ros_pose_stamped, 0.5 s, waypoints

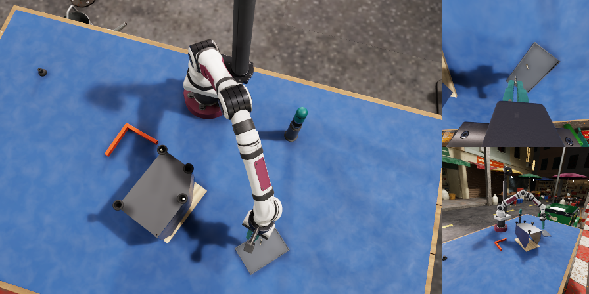R 442 278 86, 23 -4 -97, 25 97 1, 6. Camera 560 228 1307, -29 -10 -95, -29 96 -1
pose: {position: {x: 0.4419, y: 0.2775, z: 0.0858}, orientation: {x: 0.125, y: 0.985, z: -0.007, w: 0.116}}
gripper: {position: 0.0064}

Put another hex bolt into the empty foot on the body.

pose: {position: {x: 0.4723, y: 0.1119, z: 0.1858}, orientation: {x: 0.209, y: 0.914, z: -0.074, w: 0.339}}
